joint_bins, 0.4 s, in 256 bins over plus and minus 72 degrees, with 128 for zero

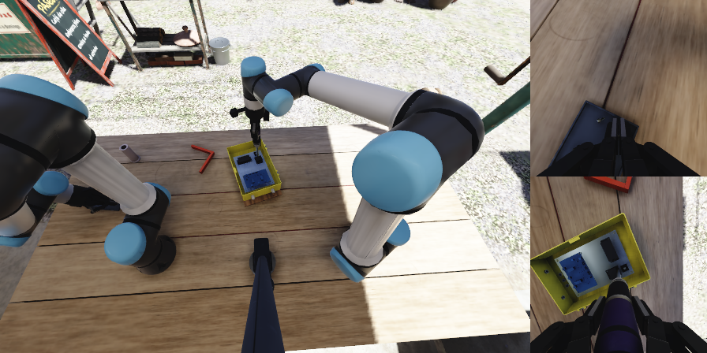R joints 31 14 93 107 90 -50, 484 -3 217, 0 0 -100, 99 -15 0, 44. L joints -81 0 138 114 78 -156, 283 642 43, 14 -44 -89, -96 -29 -1, 2. Camera -94 -4 847, 50 -3 -87, -6 -100 0

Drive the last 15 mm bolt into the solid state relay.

128 128 128 128 128 128 104 128 128 128 128 128 128 0
